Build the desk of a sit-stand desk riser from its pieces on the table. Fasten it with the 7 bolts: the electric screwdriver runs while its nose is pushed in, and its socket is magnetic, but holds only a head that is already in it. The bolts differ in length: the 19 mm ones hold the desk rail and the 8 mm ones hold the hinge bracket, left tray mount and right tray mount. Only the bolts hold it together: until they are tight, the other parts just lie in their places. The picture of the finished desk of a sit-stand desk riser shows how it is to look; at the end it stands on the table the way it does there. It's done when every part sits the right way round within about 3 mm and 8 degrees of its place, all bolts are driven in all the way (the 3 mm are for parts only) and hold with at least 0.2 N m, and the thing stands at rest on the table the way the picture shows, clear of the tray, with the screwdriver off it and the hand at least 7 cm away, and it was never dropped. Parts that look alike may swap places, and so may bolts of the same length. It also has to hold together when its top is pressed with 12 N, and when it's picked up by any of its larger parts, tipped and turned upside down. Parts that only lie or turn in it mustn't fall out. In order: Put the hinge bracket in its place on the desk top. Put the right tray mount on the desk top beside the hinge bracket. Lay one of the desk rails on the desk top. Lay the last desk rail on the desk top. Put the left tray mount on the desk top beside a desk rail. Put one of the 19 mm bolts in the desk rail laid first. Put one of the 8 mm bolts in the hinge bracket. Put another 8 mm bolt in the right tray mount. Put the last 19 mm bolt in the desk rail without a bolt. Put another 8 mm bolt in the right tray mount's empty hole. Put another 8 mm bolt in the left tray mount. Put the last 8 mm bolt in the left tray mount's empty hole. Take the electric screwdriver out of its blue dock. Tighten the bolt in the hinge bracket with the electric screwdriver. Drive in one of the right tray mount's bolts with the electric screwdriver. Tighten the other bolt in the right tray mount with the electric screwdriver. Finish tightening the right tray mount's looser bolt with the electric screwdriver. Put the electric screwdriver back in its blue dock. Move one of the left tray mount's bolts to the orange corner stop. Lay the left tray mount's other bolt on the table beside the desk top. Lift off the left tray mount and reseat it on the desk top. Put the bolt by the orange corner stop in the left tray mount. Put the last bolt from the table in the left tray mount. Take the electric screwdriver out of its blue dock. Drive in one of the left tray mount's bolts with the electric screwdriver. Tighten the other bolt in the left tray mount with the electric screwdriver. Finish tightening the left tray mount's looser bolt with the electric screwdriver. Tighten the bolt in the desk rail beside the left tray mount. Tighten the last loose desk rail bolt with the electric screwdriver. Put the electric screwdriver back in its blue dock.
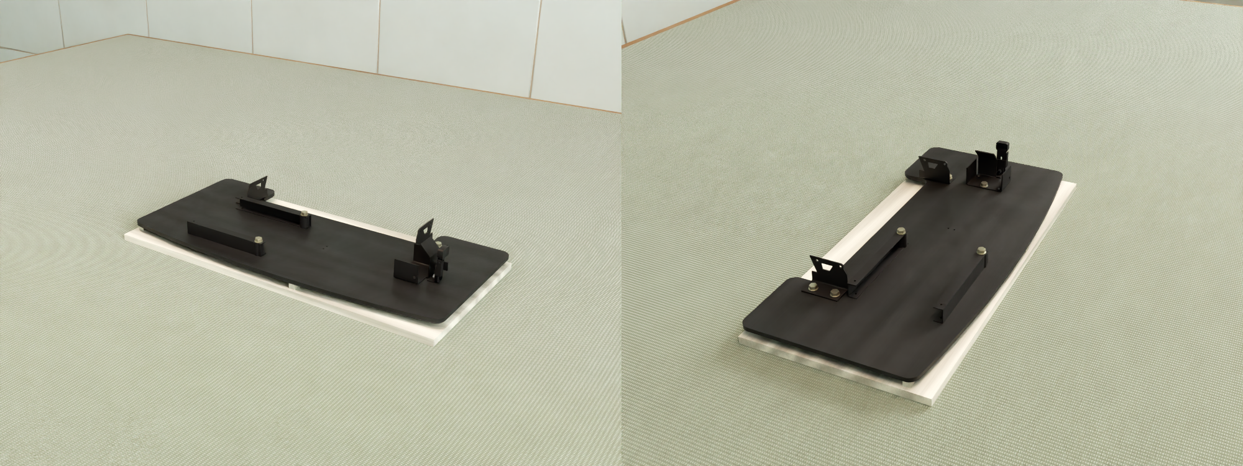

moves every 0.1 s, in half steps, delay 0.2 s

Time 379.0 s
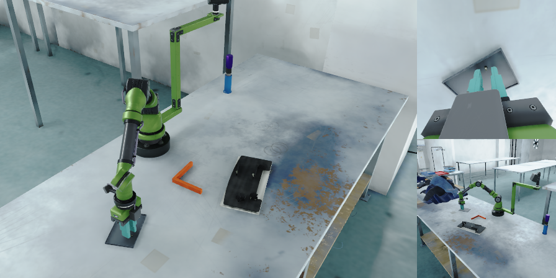C534 R437743474500600499449499414020e443645541

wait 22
R500500500500502500492
R500502500
R500506500
R499510501
R499512501
R500510500
R500508500500500500488
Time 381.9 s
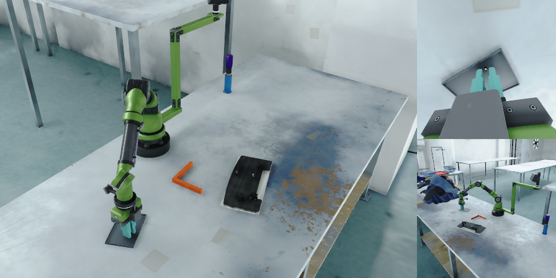C534 R437744474500600499448499414012e443645541

hold
R500502500
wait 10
R500496500
R500490503
R495484514500492500500
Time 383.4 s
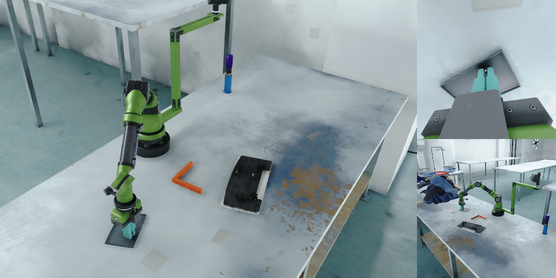C534 R437745474500600499448499414006e443646540

R487482532500484500500
R482486546501474499500
R480496557503466500500e491466530
R482506549501472501500
R491514530500486500500e510490509
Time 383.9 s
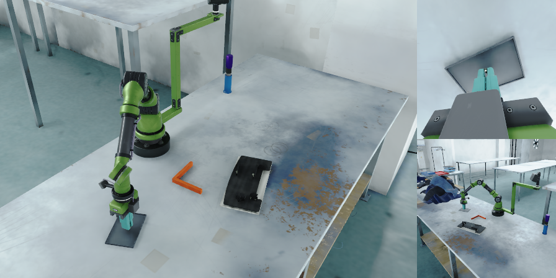C534 R434742482500600500462500408006e441640545

R496514516501494499500
R499510504
R500506500
hold
R500500500
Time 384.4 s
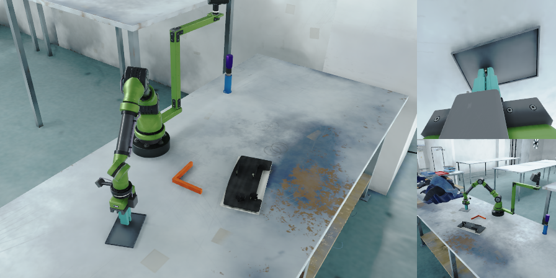C534 R432745488500600500472501404006e441638547

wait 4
R499502499
R499504499
R500504500
R500504500
hold
R500502500
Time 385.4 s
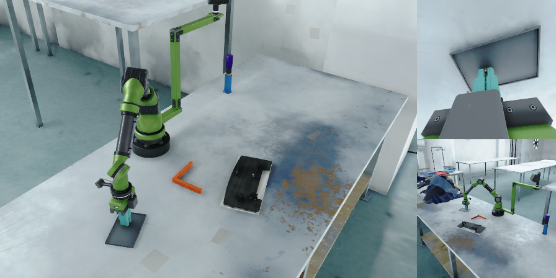C534 R432745488500600500472500404006e441638547

hold
hold
hold
R500502500500500500515
R500502500500500500506
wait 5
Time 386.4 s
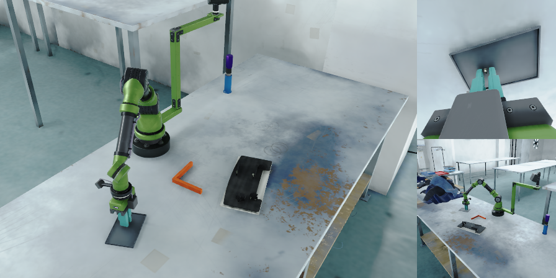C534 R432746488501600500472500404012e441638547

R500498500
R500496500
R500490500
R500486500500500500514
R500486500
R500488500
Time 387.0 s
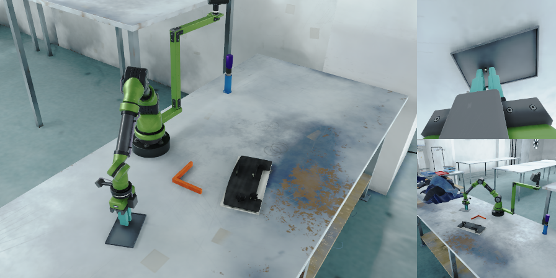C534 R432744488500600500472500404012e441638547

hold
R500498500
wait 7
Re490500502
hold
hold
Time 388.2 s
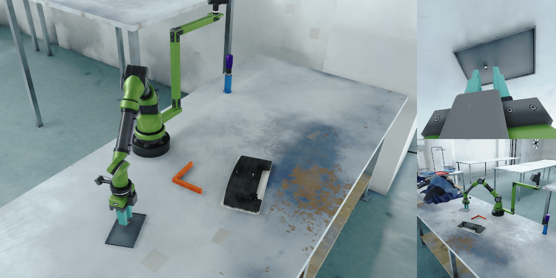C534 R432742488500600500472500404026e441637548

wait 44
R500500500500500500494
R500498500500500503500
R500494500502500507500
R500494500507500522504
R500492500513500542500
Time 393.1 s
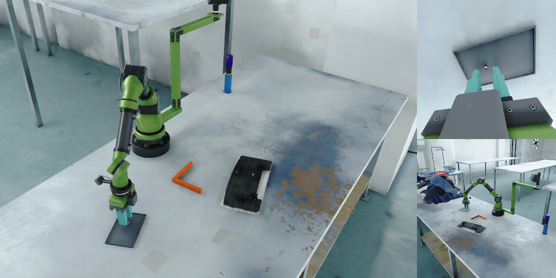C534 R432742488500600500472500404026e441636549

R500492500518500560500
R500490500520500570500
R500488500520500576500
R501488499520500576500
R503490500520500576500
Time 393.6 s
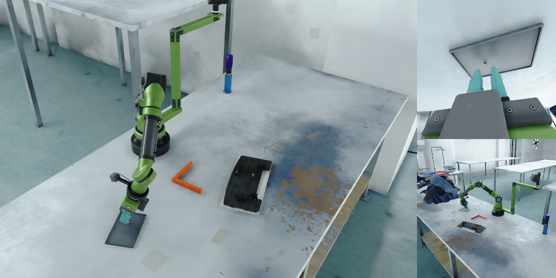C534 R432740488458590513472501404020e460644545

R503490500520500576500
R504498498516500556500
R504512501510500531500
R500516503
R499512501
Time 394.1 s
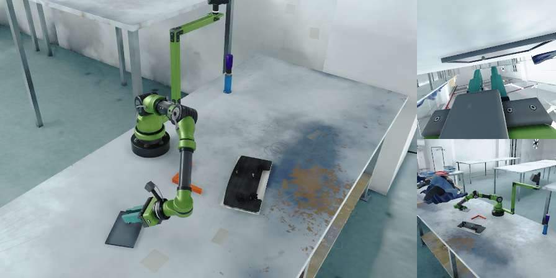C534 R433737488413542525472499404020e482671539

R499508499
hold
hold
hold
hold
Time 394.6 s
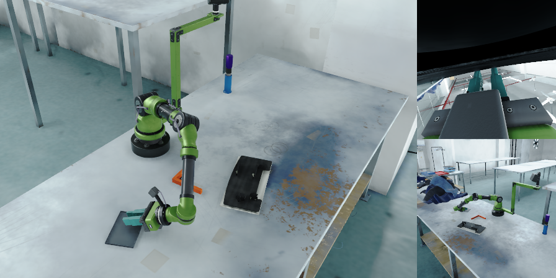C534 R433740488411538526472499404020e482676538

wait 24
R500500500500500500492
hold
R501504501
R501508501
R500512500
R501512499
R500508500500502500488
hold
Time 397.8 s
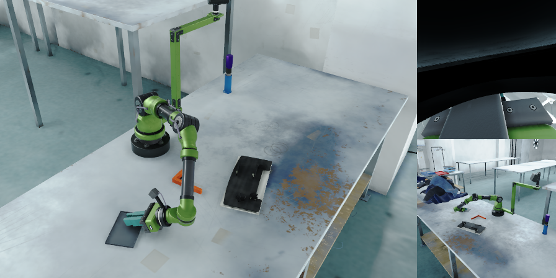C534 R433742488411538526472499404012e482677538

hold
R500502500
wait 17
R500500500
R500496500
R500486500
R504470501
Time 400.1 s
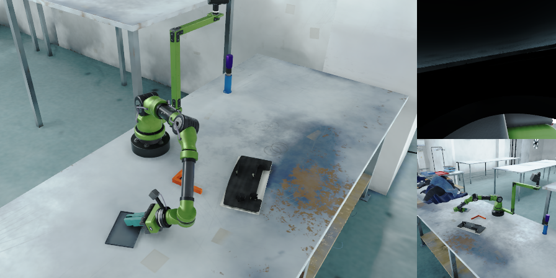C534 R433742488411537527471499404006e482678538

R517456511497500500500
R545448528493502499500
R568454541486506498500
R581470548479510494500
R586484552473512491500
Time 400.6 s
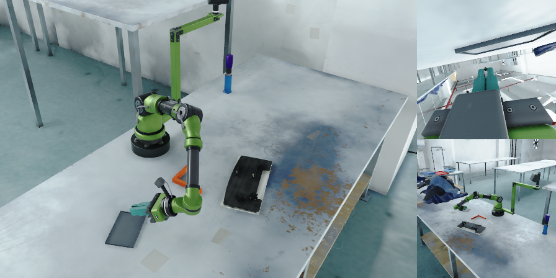C534 R440732492412540526470496405006e485670542

R587494553466516490500
R587500553459522489500
R588502552456526486500
R588502552454528485500
R587502550454530482500
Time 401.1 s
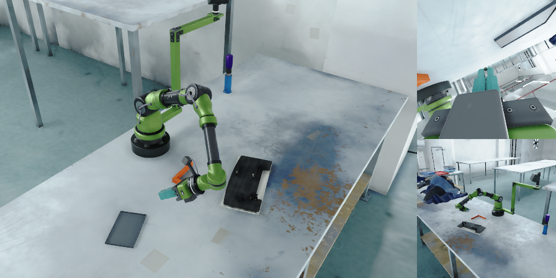C534 R467729508421557522452466419006e494655559

R585502549457534482500
R584500550457536482500
R586498552458538480500e509472558
R585498549461540480500
R585498549464540480500
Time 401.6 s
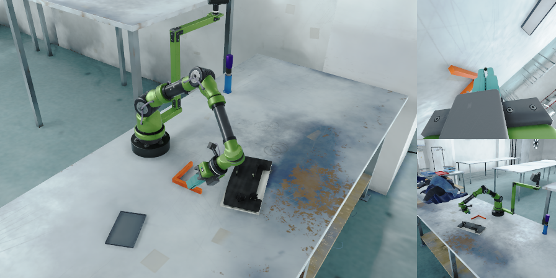C534 R488729520437576516427450453006e496647570

R586498552465542479500
R586498552468544479500
R587500550469544477500
R587500547472546477500
R587500550475548477500
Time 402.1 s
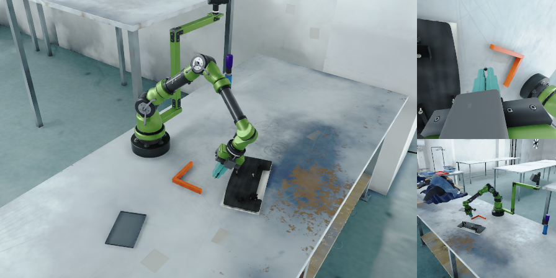C534 R515729536461592508408461508006e498640588

R587498550476546475500
R586498552479546475500
R586498552483544477500
R586500552488538478500
R584506550489530482500
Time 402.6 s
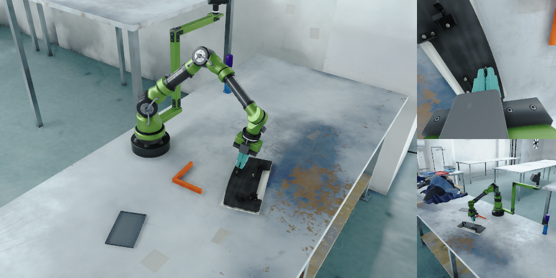C534 R537728548482598501415484550006e498639599

R584514550494524486500
R577524546497518489500e528538529
R562538539498510493500
R544546527498504496500
R520538513
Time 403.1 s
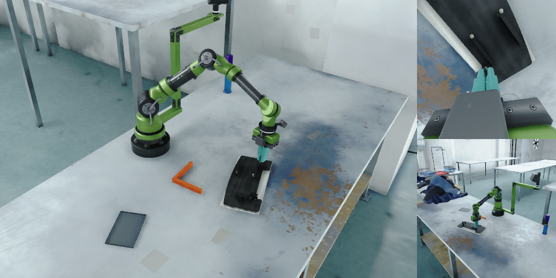C534 R559732562496600496428500569006e504646608

R504524504
R500514500
R501508499
hold
hold
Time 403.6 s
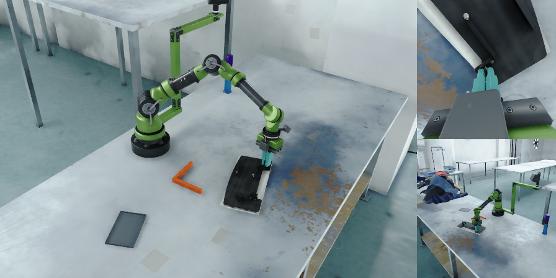C534 R563740564497600496429501570006e508652610

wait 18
R499502501
R499504501
hold
R500504500
hold
R500504500
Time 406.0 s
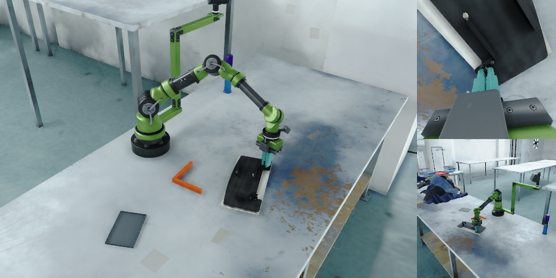C534 R563741564497600496429501570006e508652610

hold
hold
R500506500
hold
hold
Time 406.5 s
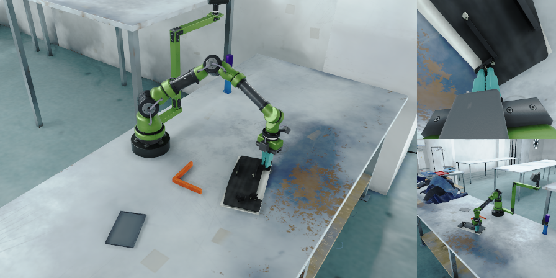C534 R563741564497600496429501570006e508652610

hold
hold
Re497494486
hold
R500504500
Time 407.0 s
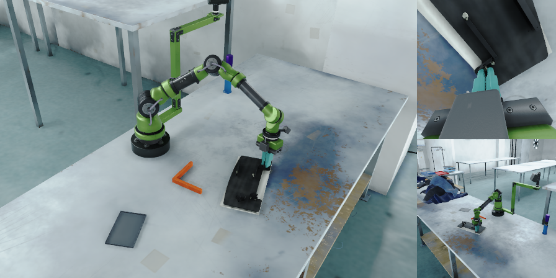C534 R563741564497600496429501570006e508652610

R500500500
hold
hold
R499500501
hold
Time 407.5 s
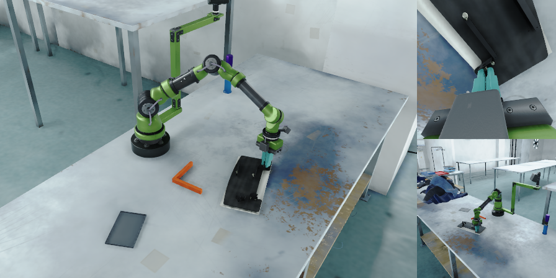C534 R563741564497600496429501570006e507651608

hold
R499502499
R500502497
hold
R500502497
R501502496
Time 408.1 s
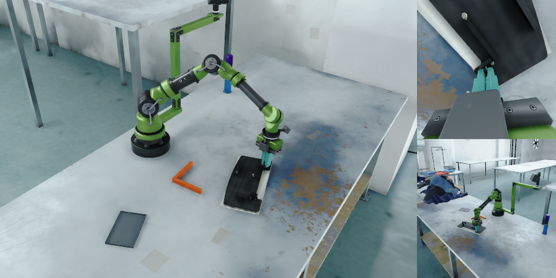C534 R563741564497600496429501570006e507651608

R503502497
hold
R503502500
R501500501
R502500504
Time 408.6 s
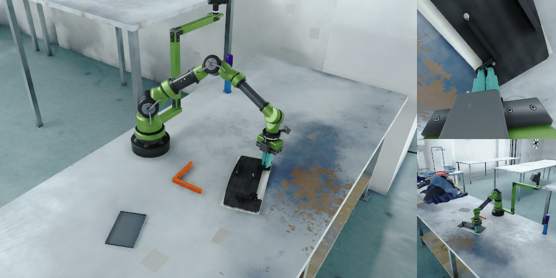C534 R563741564497600496429501570006e508651608

hold
hold
R499500501
R496500502
hold
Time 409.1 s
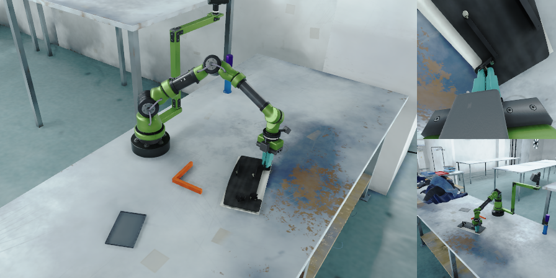C534 R564741564497600496429501570006e508652608

hold
R500500497
hold
R501502499
hold
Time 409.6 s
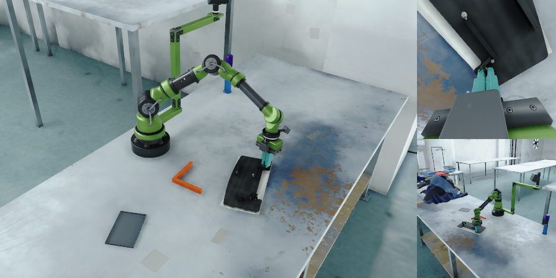C534 R563741564497600496429501570006e507651608

hold
hold
hold
hold
hold
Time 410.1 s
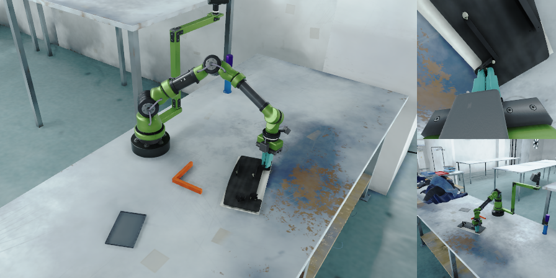C534 R563741564497600496429501570006e508651608

Re490484472
hold
hold
hold
hold
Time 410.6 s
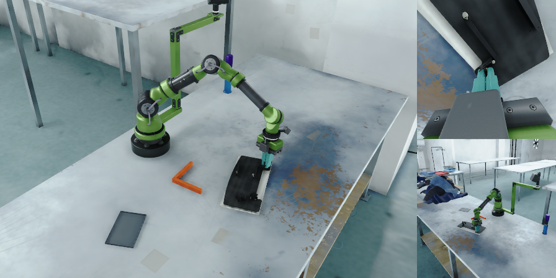C534 R563741564497600496429501570006e506649604

hold
hold
hold
hold
hold
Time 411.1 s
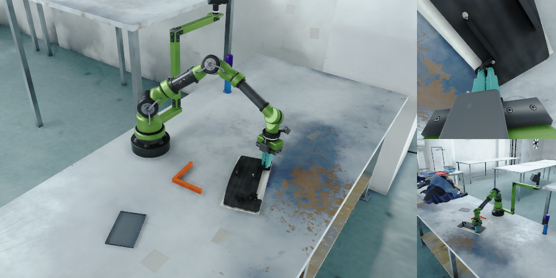C534 R563741564497600496429501570006e506649604

hold
hold
hold
hold
R501502501
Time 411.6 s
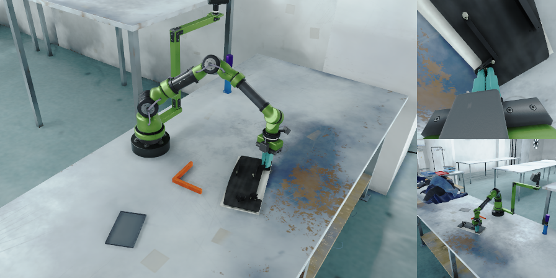C534 R563741564497600496429501570006e506649604

hold
hold
hold
R499502499
R499504499
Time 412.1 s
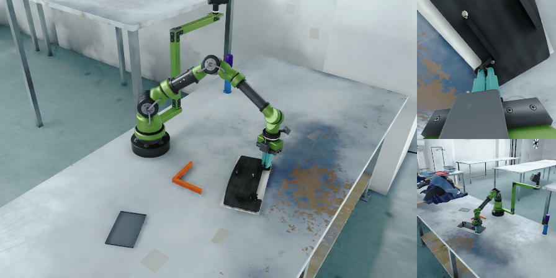C534 R564742564497600496429501570006e507650604

hold
hold
hold
hold
hold
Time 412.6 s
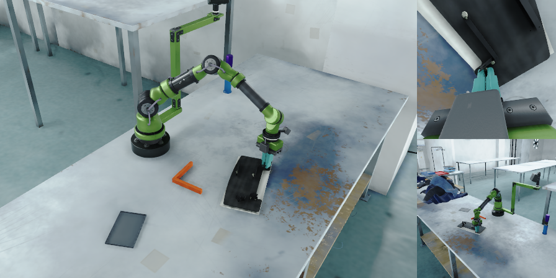C534 R563742564497600496429501570006e507650604

hold
hold
hold
hold
hold
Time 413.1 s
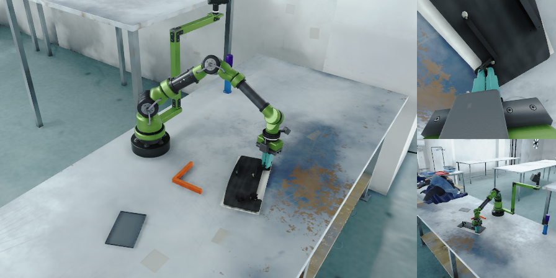C534 R563742564497600496429501570006e507650604

R500502500
R500500500
hold
R500500500500500500515
R500500500500500500506
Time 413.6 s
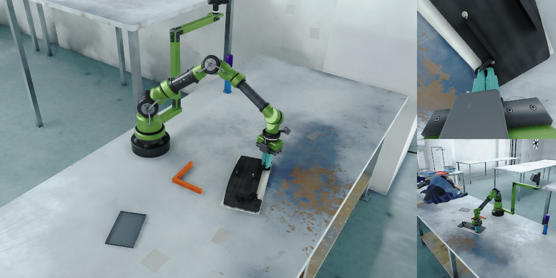C534 R563742564497600496429501570006e507650604

hold
hold
hold
R500496500
R500488500
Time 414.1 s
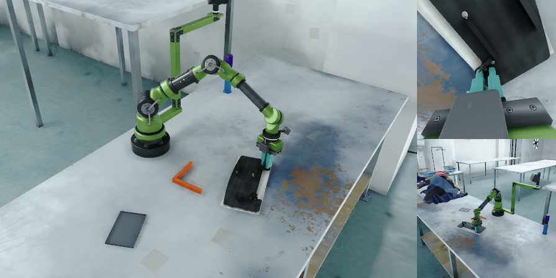C534 R563742564497600496429501570012e507650604

R500478500
R500472500500500500520
R500474500
R500484500
R501492499
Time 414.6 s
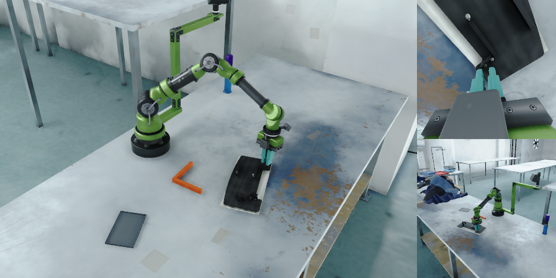C534 R563737564497600496429501570012e505648605

hold
hold
hold
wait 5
Re495492487
hold
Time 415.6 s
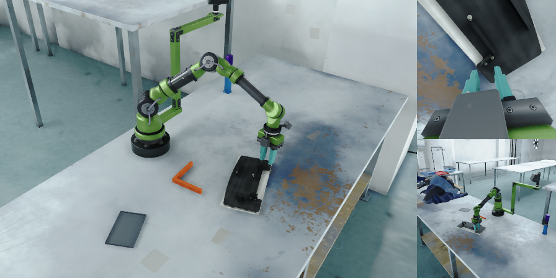C534 R563735564497600496429501570032e505647604

R500500500
hold
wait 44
R500498500500500500534
R500492500
R499482501
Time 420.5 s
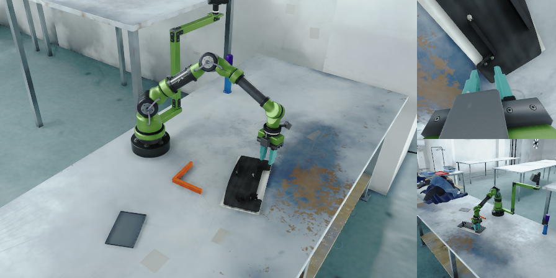C534 R563735564497600496429501570032e504646603

R499464507500498500500
R498444517503492500500
R494430536506484500500
R491428554508476500500
R489438574511464500500
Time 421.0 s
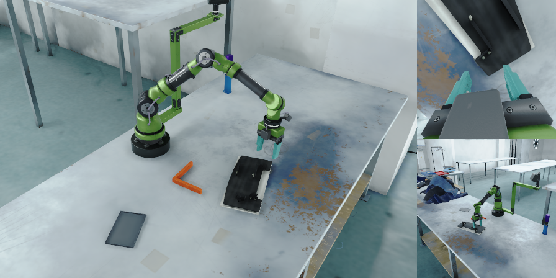C534 R563725567497600497426500567066e501642604

R487452588514454499500
R484468597518442495500
R481480600521432492500
R480488601524426489500
R480490601525420485500
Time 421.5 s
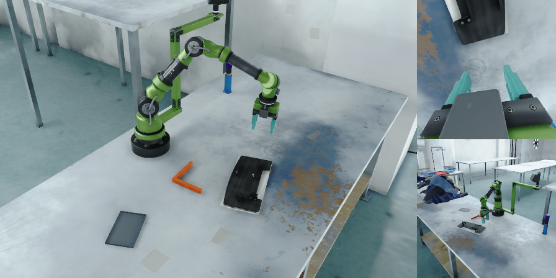C534 R559712590499600509404497529066e490632607

R480490598525418479500
R478490597525420476500
R478492597526420472500
R480492598524420468500
R480490598524422465500
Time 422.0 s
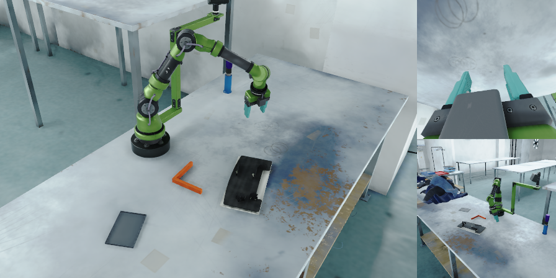C534 R554709618502595532412517455066e482626605

R480492601524424462500
R481492600524428457500
R481490600522430452500
R480488601522430450500
R480486601522432447500
